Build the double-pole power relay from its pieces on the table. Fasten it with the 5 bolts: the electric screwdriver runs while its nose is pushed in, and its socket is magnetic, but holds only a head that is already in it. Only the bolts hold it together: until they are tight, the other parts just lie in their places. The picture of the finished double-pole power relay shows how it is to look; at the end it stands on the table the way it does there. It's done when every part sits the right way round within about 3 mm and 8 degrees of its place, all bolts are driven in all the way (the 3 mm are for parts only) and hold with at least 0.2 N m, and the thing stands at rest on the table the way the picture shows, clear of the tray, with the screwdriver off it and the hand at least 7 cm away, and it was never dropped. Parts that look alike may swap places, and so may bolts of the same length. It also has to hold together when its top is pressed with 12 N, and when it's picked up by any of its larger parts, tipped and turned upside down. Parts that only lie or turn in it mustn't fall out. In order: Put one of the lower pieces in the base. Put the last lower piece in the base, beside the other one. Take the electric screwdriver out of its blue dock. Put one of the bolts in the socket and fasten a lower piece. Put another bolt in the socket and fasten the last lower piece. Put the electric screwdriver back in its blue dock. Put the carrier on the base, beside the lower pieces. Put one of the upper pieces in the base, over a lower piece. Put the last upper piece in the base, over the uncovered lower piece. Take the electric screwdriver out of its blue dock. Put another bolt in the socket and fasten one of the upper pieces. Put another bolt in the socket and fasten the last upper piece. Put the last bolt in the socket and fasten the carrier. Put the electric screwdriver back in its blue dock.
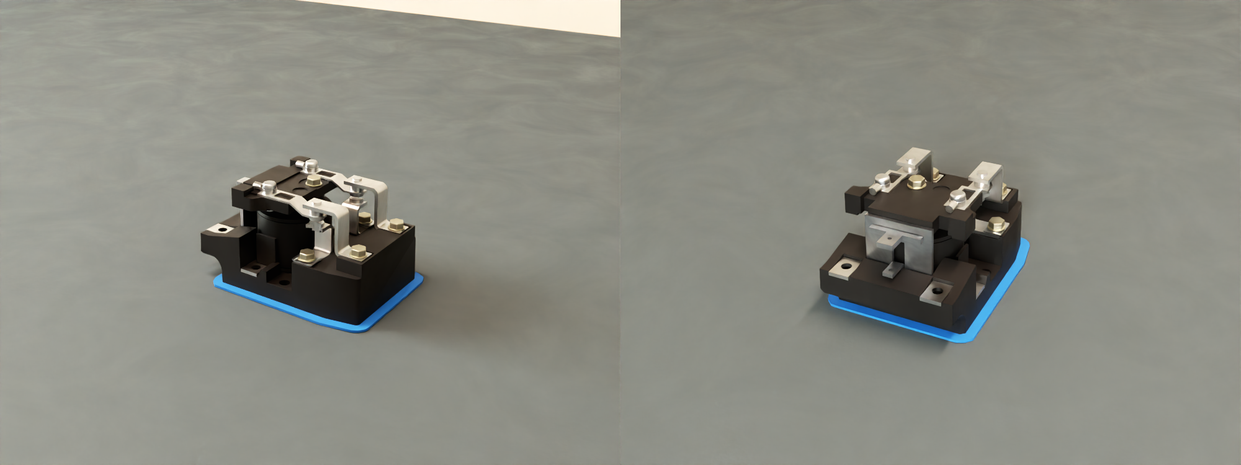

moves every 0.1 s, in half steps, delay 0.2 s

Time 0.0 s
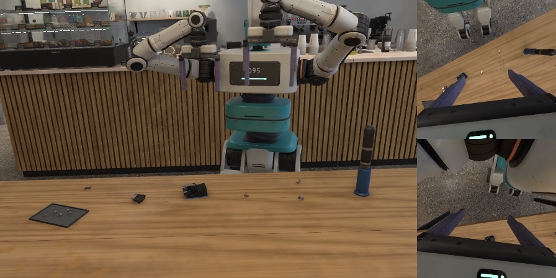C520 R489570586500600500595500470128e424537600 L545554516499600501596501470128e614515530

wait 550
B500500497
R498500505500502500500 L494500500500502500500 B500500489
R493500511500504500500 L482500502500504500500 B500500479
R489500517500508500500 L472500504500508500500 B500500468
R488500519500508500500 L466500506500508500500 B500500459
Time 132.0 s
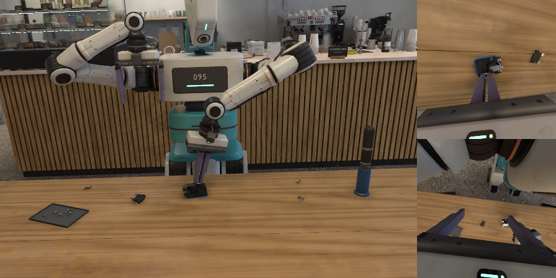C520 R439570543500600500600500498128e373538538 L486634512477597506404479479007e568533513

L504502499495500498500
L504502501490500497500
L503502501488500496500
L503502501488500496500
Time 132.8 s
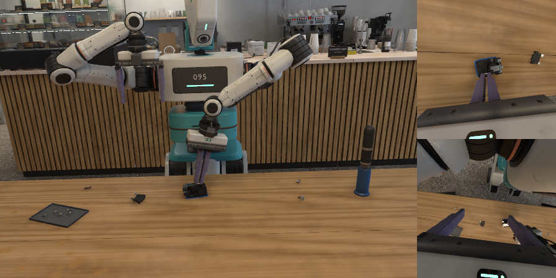C520 R439570543500600500600500498128e373538538 L486634511479598495404478482007e564528514

hold
hold
hold
hold
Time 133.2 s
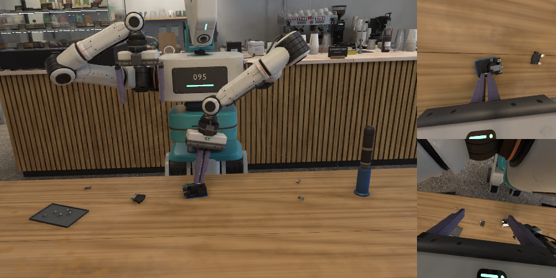C520 R439570543500600500600500498128e373538538 L486635512480598492404479483007e562526515

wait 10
L502502499
L502500499500500500514
L502500499500500500505
hold
hold
hold
hold
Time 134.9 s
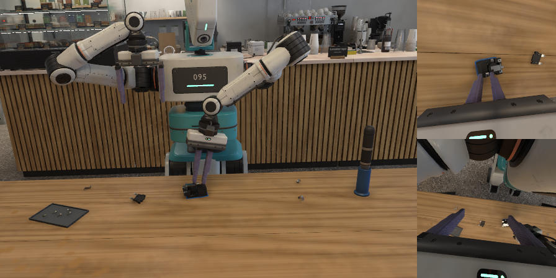C520 R439570543500600500600500498128e373538538 L487635512480598492404479483021e563526515

hold
hold
hold
L499500503
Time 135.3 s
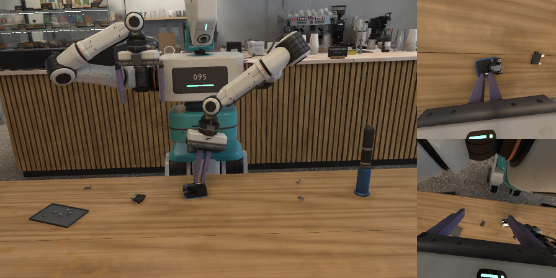C520 R439570543500600500600500498128e373538538 L487635511480598492404479483012e563526515

L498500505
L495498504
hold
L496496501
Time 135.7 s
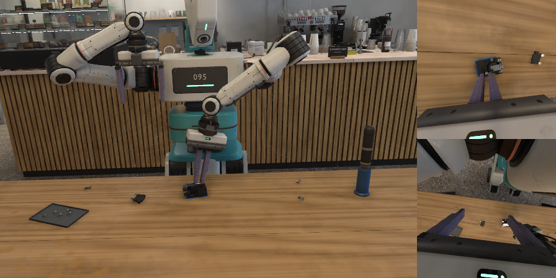C520 R439570543500600500600500498128e373538538 L486635512480598492404479483012e562526515

L496496499
L497494499
L500490500
L501484502
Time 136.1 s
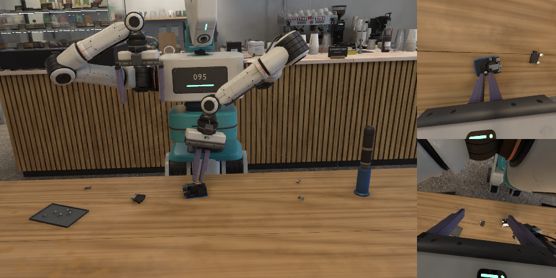C520 R439570543500600500600500498128e373538538 L485634512480598492404479483012e562526515

L503482501
L504482501
L505484502
L503490501
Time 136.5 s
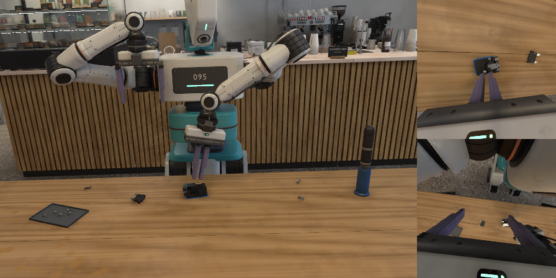C520 R439570543500600500600500498128e373538538 L486631512480598492404479483012e563524515

hold
hold
hold
hold
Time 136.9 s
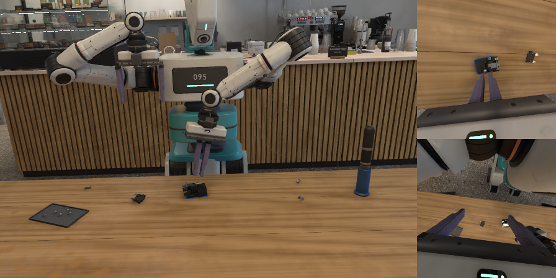C520 R439570543500600500600500498128e373538538 L486628512480598492404479483012e564523516

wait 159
L502490499
L504480499500500500505
L520476495502496499500
L540476488506492498500
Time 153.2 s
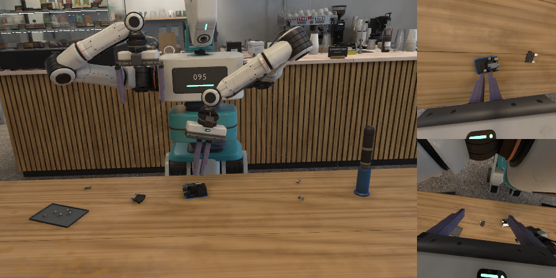C520 R439570543500600500600500498128e373538538 L486627512480598492404479483012e565523516

L565486481508486497500
L585498476510482499500e574506525
L596506477510482499500
L598510478509482497500
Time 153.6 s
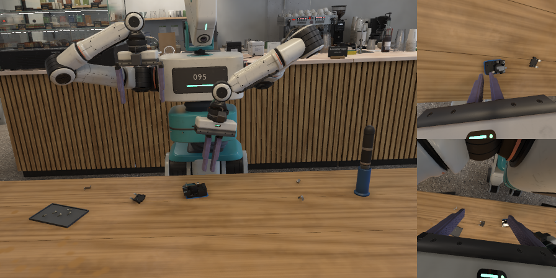C520 R439570543500600500600500498128e373538538 L498623509482598494405481474017e575522520

L599512480511482494500
L598512476511482494500e572538536
L598514476509482497500e573550538
L600514475509480495500e566550538
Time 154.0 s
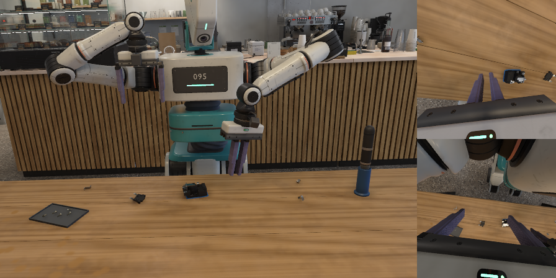C520 R439570543500600500600500498128e373538538 L520625504484599500410485460017e592526527

L600512475509480495500
L597512474509482495500e542538536
L597512474508482493500
L597512474508482493500
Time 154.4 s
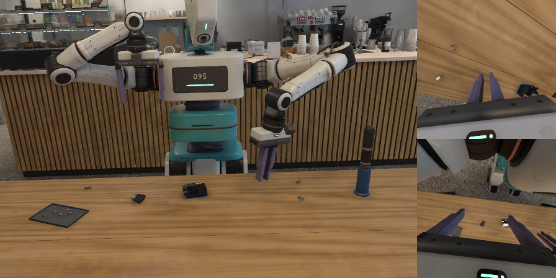C520 R439570543500600500600500498128e373538538 L542628499486599505416491446017e608536536

L586510478509482495500
L571508484507486495500
L550504486504490494500
L531502491502494495500
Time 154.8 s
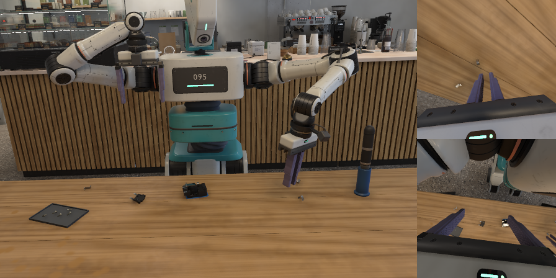C520 R439570543500600500600500498128e373538538 L562630494488599510424498435017e614542543

L516502497501496497500
hold
hold
hold
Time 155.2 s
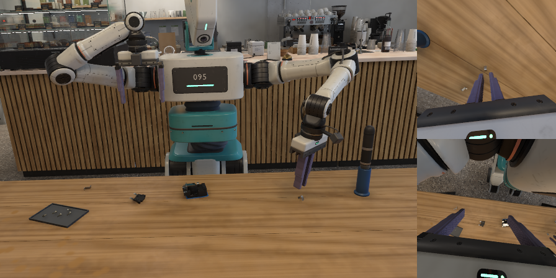C520 R439570543500600500600500498128e373538538 L568631492490599511427500431017e615543544

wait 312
L500500500500502500500
L500498500498508501500
L500496500496516501500
L500494500496528501500
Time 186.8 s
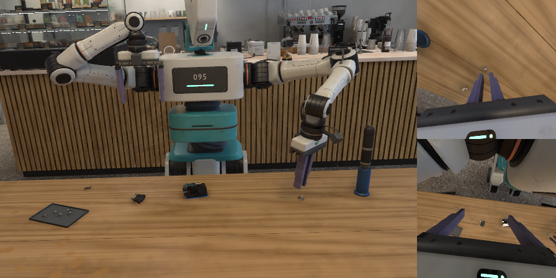C520 R439570543500600500600500498128e373538538 L568631492490599511427500432017e615543544

L502492499494542500500
L503492501494552500500
L503490501494558500500
L502490499494562500500
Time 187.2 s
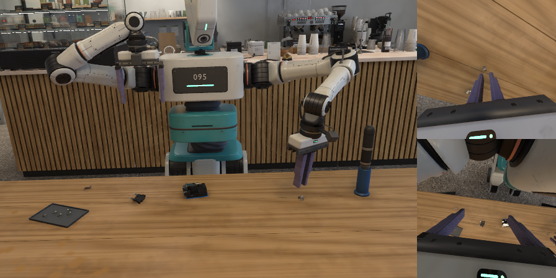C520 R439570543500600500600500498128e373538538 L568630492492599509414498449017e615543544

L502492499496562499500e497492497
L502494499495560498500
L501494497495560498500
L502496499496562499500
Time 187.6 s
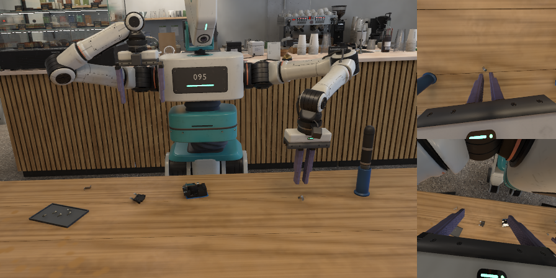C520 R439570543500600500600500498128e373538538 L569628492496600508400496494017e615542544

L502496499496562499500
L502496499497562499500
L504498499497562499500e498494501
L501500497497560499500
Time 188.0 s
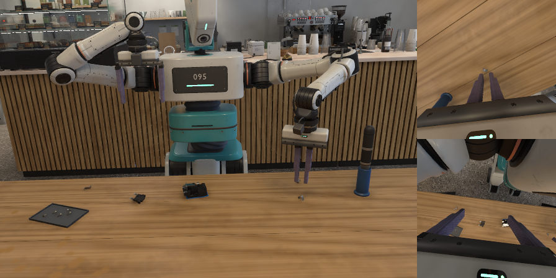C520 R439570543500600500600500498128e373538538 L569626491500600504409498540017e615542544

L501500497497560497500
L502500499497562497500
L502502499497562497500
L502504499499562496500
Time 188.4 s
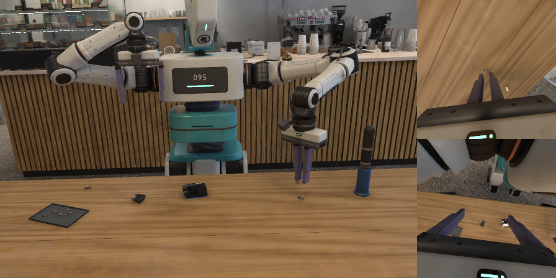C520 R439570543500600500600500498128e373538538 L569626491504600501437501578017e615542544

L500504500499560496500
L499504498499560496500e501496502
L501506497499562496500
L501506497498562494500
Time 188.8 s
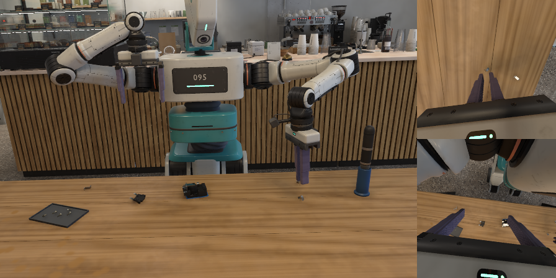C520 R439570543500600500600500498128e373538538 L570627490506600497481504598017e616543545

L502508499500562494500
L502508499500560494500
L501510497500560494500e504500505
L501510497500556494500
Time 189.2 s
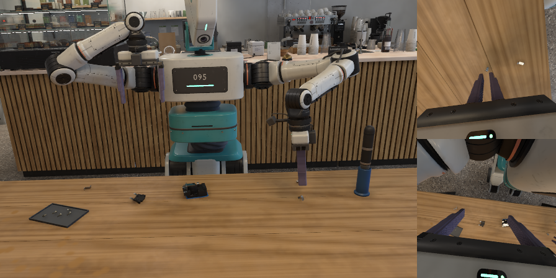C520 R439570543500600500600500498128e373538538 L570628490508599493529505596017e616543545

L501508497500550494500
L500506500501536496500
L500504500501522496500
L500502500501512497500
